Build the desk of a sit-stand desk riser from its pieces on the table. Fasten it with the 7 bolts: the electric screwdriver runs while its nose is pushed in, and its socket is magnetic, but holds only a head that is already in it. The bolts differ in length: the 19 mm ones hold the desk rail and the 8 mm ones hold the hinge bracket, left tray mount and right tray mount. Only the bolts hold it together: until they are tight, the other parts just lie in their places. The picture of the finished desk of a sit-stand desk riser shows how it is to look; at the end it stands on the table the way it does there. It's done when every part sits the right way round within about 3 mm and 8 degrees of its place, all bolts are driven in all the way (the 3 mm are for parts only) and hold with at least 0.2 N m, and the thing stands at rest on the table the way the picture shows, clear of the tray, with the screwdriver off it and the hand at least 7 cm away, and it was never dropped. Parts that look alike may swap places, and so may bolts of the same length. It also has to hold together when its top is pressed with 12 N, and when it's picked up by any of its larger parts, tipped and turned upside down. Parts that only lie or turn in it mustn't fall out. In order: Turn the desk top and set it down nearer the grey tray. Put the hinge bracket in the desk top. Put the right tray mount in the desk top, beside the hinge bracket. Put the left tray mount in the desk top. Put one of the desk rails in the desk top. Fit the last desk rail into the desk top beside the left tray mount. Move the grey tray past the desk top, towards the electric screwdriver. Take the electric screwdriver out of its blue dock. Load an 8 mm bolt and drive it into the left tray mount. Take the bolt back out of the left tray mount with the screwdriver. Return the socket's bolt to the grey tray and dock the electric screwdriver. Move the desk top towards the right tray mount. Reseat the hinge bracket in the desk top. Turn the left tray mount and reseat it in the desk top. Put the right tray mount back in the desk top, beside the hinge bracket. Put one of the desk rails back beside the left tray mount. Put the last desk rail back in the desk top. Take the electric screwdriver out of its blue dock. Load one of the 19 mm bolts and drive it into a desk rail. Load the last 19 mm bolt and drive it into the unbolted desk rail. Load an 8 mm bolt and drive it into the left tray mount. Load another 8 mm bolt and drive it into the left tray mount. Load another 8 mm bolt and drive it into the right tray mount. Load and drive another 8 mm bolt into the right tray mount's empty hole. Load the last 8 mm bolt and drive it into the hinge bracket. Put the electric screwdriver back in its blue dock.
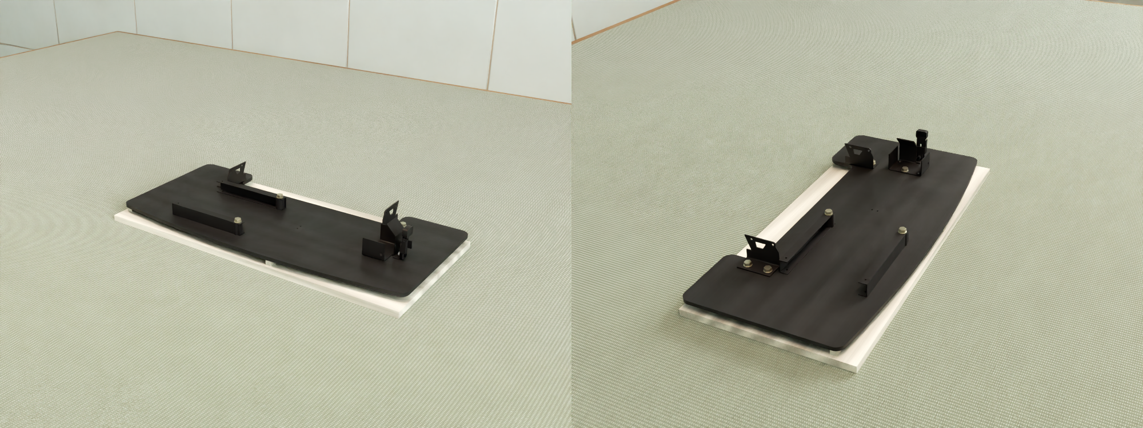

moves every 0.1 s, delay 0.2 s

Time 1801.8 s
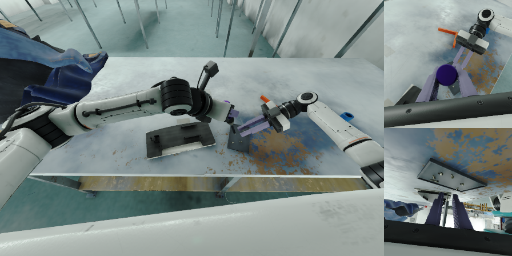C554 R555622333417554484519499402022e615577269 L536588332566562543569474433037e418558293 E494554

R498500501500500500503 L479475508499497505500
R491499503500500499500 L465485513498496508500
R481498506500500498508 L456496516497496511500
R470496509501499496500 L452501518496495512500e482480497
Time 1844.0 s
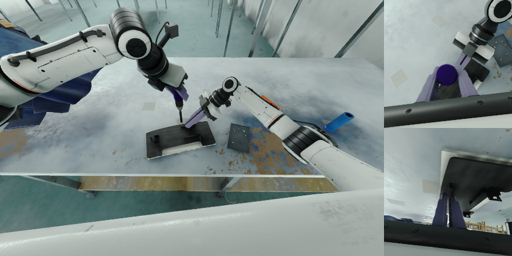C554 R494627346432571483524499403006e579581294 L490583348527587541585499447037e404539291 E494554

L500503500
L500503500
L500503499
L500502499
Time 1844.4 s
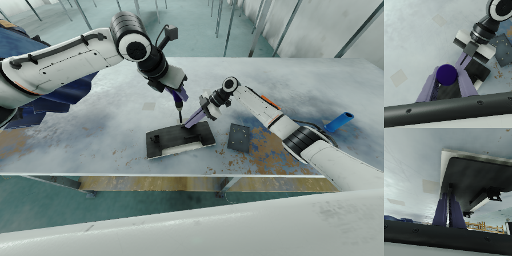C554 R494627346432571483524499403006e579581294 L489584348527587541585499447037e404539291 E494554

L500501500
hold
L500501500
hold
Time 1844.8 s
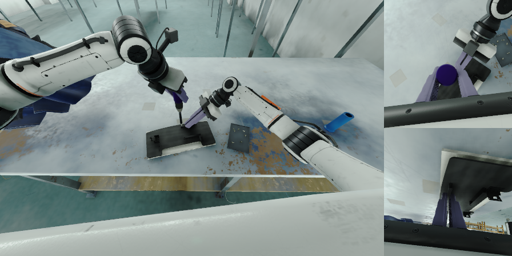C554 R494627346432571483524499403006e579581294 L489586348527587541585499447037e404540291 E494554

L500500500
L500500500
hold
L500500499
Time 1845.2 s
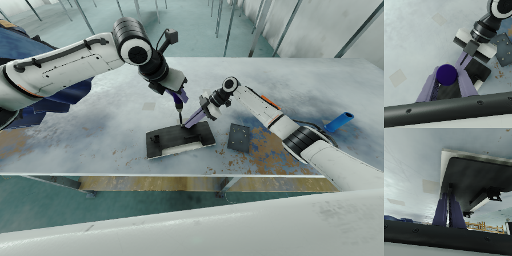C554 R494627346432571483524499403006e579581294 L489586348527587541585499447037e404540291 E494554

L500500499
L499500500
L499501500
hold
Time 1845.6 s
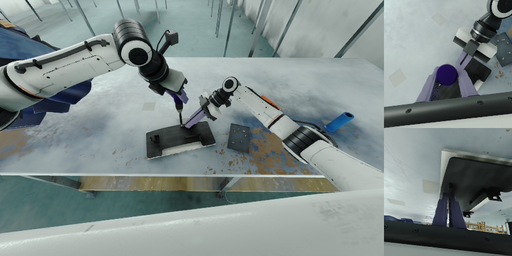C554 R494627346432571483524499403006e579581294 L489587348527587541585499447037e404541291 E494554

L500501500
hold
hold
hold
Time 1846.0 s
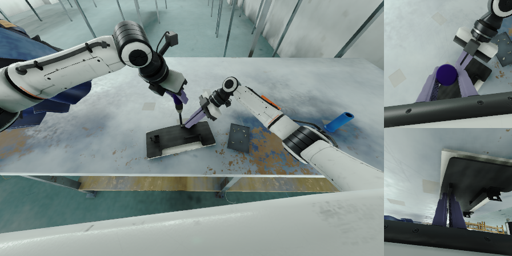C554 R494627346432571483524499403006e579581294 L489587348527587541585499447037e404541291 E494554

hold
hold
hold
hold
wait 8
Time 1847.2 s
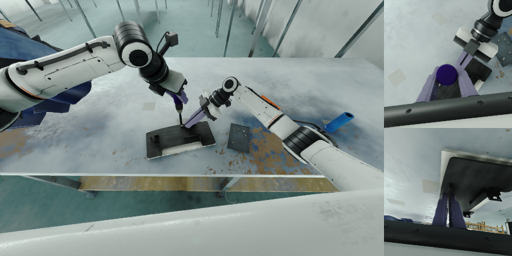C554 R494627346432571483524499403006e579581294 L489587348527587541585499447037e404541291 E494554

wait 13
L500500499
L500504499
L500508500
L499510500
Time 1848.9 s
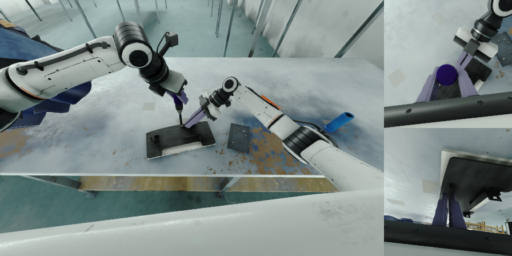C554 R494627346432571483524499403006e579581294 L489588348527587541585499447037e404541291 E494554

L499510500
L499512500
L500512500
L500511500500500501500
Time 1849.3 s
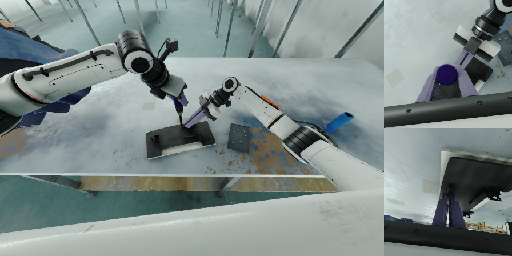C554 R494627347432571483524499403006e579581294 L489591349527587542585499447037e403543291 E494554

L499512500
L499511500
L499509500
hold
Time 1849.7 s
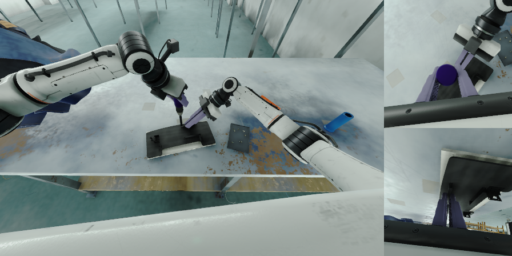C554 R494627347432571483523499403006e579581294 L489591349527587542585499447037e404543291 E494554

L499508500
L499507500
hold
hold
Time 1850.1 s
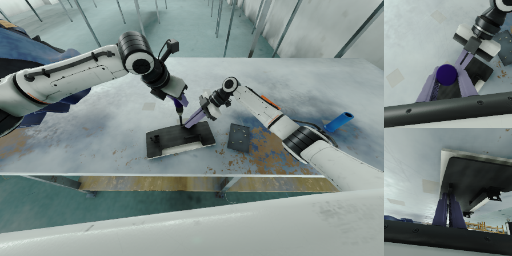C554 R494627347432571483524499403006e579581294 L489591348527587542585499447037e404543291 E494554

L499507500
L499508500
hold
hold
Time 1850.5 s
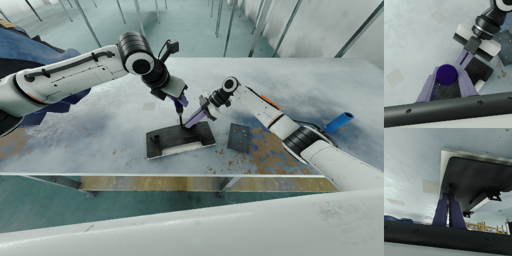C554 R494627347432571483524499403006e579581294 L489591348527587542585499447037e404544291 E494554

hold
hold
hold
hold
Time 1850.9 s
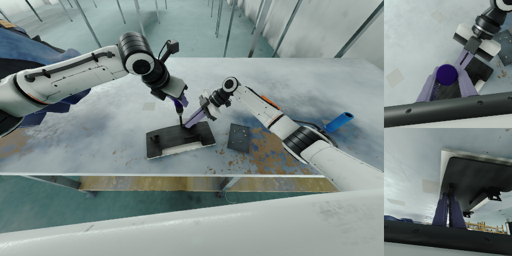C554 R494627347432571483524499403006e579581294 L489591348527587542585499447037e404544291 E494554

hold
hold
L499507500
hold
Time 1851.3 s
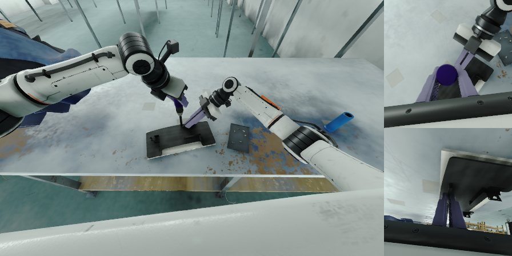C554 R494627347432571483524499403006e579581294 L489592348527587542585499447037e404544291 E494554

L499508500
hold
L499507500
hold
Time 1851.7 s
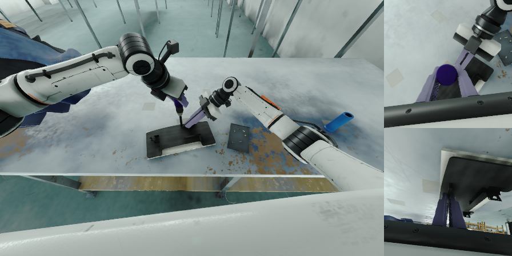C554 R494627347432571483524499403006e579581294 L489592349527587542585499447037e404544291 E494554

hold
L499507500
hold
L499508500
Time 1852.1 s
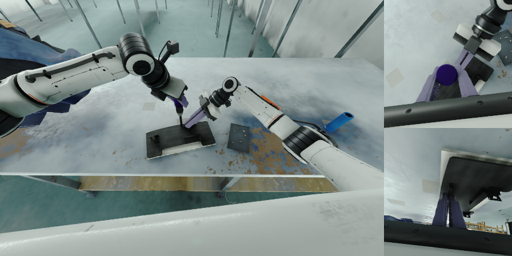C554 R494627347432571483524499403006e579581294 L489592348527587542585499447037e404544290 E494554

hold
hold
hold
hold
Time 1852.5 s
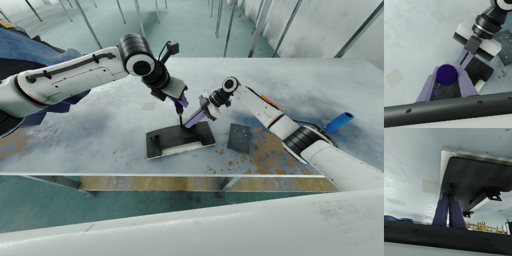C554 R494627347432571483524499403006e579581294 L489592348527587542585499447037e404544291 E494554

hold
hold
hold
L499508500
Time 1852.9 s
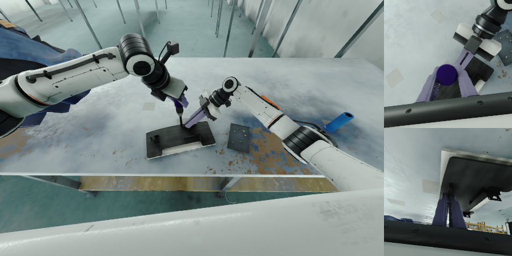C554 R494627347432571483524499403006e579581294 L489592348527587542585499447037e404544290 E494554

hold
hold
hold
hold
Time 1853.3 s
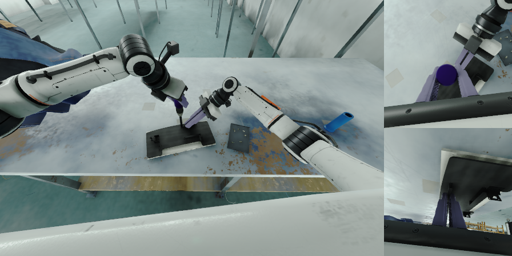C554 R494627347432571483524499403006e579581294 L489592348527587542585499447037e404544291 E494554

hold
hold
hold
L499508500
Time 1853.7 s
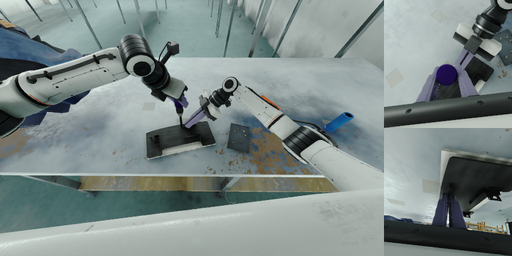C554 R494627347432571483524499403006e579581294 L489592348527587542585499447037e404544290 E494554

hold
hold
hold
hold
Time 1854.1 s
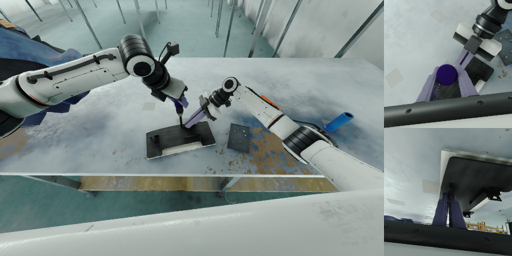C554 R494627347432572483524499403006e579581294 L489593348527587542585499447037e404544290 E494554

hold
hold
hold
Le531588489
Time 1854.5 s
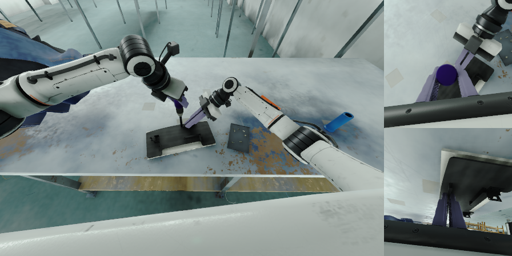C554 R494627347432571483524499403006e579581294 L489593348527587542585499447037e404544291 E494554

hold
hold
hold
hold
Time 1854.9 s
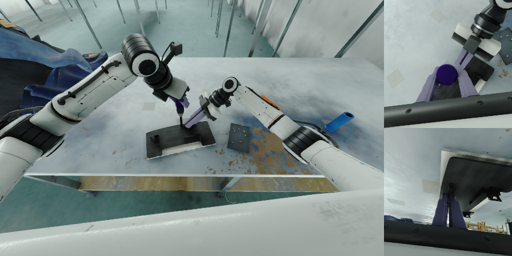C554 R494627346432571483524499403006e579581294 L490592348525587542584502446037e411562289 E494554

hold
hold
hold
hold
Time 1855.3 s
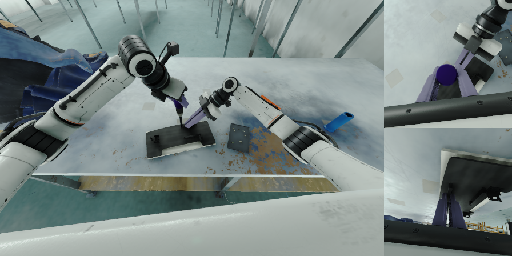C554 R494627347432571483524499403006e579581294 L489592348527587542585499447037e412565288 E494554

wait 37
L499505500
L499503500
L499500500
L499498500
L499496500
L499493500
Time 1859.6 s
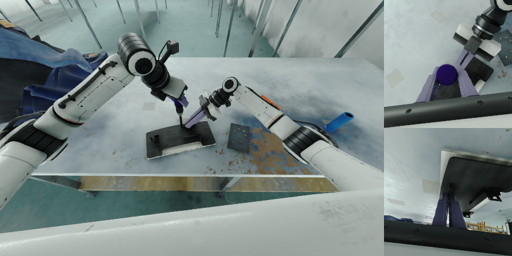C554 R494627346432571483524499403006e579581294 L489591348527587542585499447037e412565288 E494554

L499488500
L500487500
R500500500 L501489500
L501489500
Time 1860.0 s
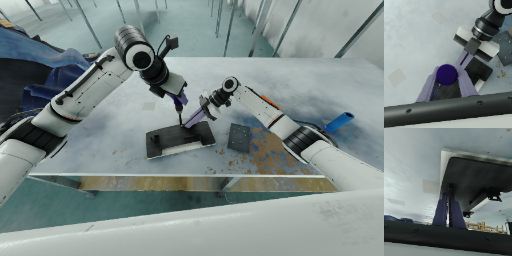C554 R494627346432571483524499403006e579581294 L489589348526587542585500447037e412563289 E494554

L500490500
L499492500
L499495499
L500497499
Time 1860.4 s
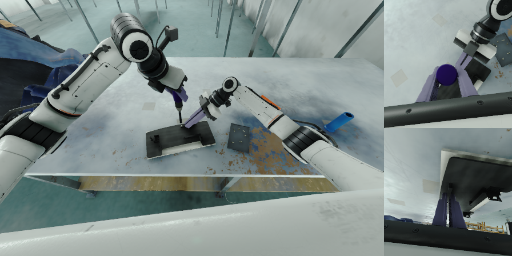C554 R494627346432571483524499403006e579581294 L489585349526587542585500447037e413561290 E494554

hold
hold
hold
hold
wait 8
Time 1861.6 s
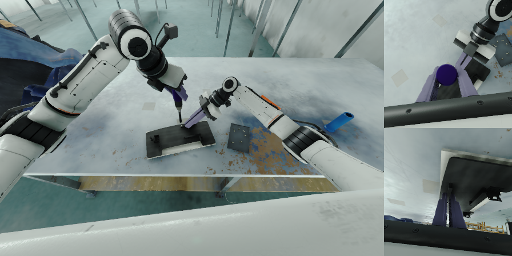C554 R494627346432571483524499403006e579581294 L489583348526587542585500447037e413561290 E494554

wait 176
R500500500499500500514
R500500500499500500511
hold
hold
R501499500 L500499500
R504496500
R509491502
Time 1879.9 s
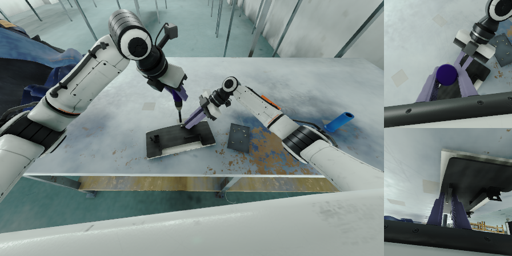C554 R494627347432571482524498403018e578580294 L489583348526587542585500447037e413561290 E494554

R516484504501499500500
R522482504503496498500
R530487500509487494500
R535494497515478490503e515482506
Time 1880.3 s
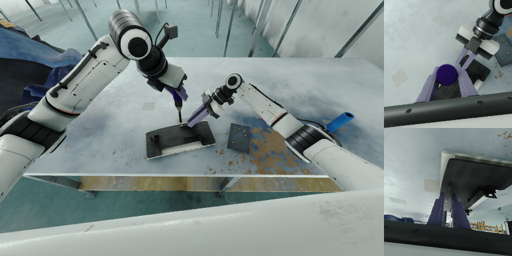C554 R496624347432571482524498403017e581579294 L489583348526587542585500447037e413561290 E494554

R536499496518475489500
R536503496518474488496
R535504496518474488500
R534503497518474488492
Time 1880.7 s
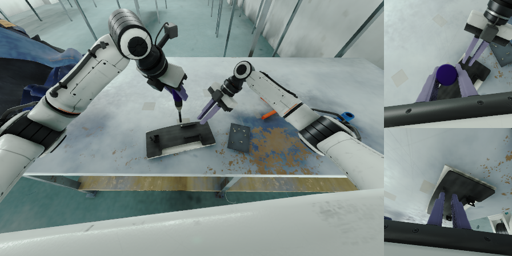C554 R512619347447583481550513415017e588572296 L489583348526587542585500447037e413560290 E494554

R534502498518474488500
R534502499517474488500
R534502499517475488500
R534502499518475488500
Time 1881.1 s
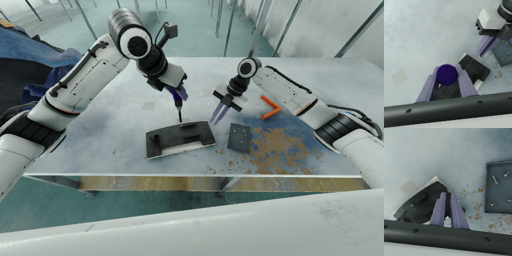C554 R525621346467594489579521442012e595568295 L489583348526587542585500447037e413560290 E494554

R534502499518474488503
R533502499517475488500e527489482
R530505500516477489500
R523508500513482492500
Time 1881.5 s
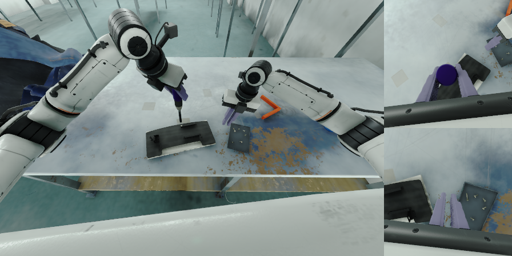C554 R541621345487599507597514483012e606565289 L489583348526587542585500447037e413560290 E494554

R513513500507490496496
R505513500
R501508500
hold
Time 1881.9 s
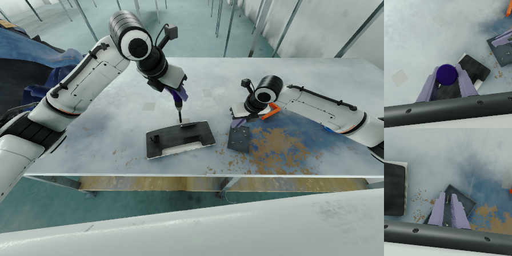C554 R552625345496597525599500515015e614563281 L489584348526587542585500447037e413561290 E494554

hold
hold
hold
hold
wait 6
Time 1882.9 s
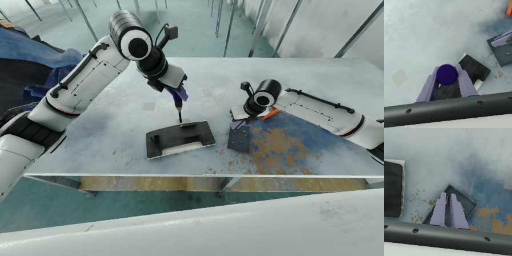C554 R553628345496596526599500516011e614563281 L489584348526587542585500447037e413561290 E494554

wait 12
R500500500500500500503
R500501500
R500504499
R500506499500500500495
R500505500
R500504500
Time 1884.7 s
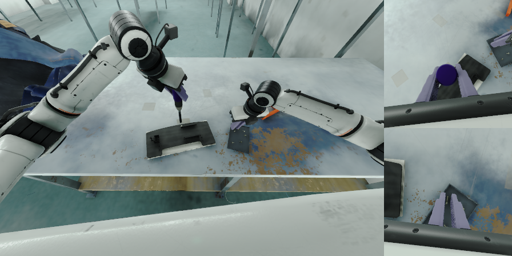C554 R552628345496597526599500516014e614564281 L489584348526587542585500447037e413561290 E494554

R500504499
R500503499
R500503500
hold
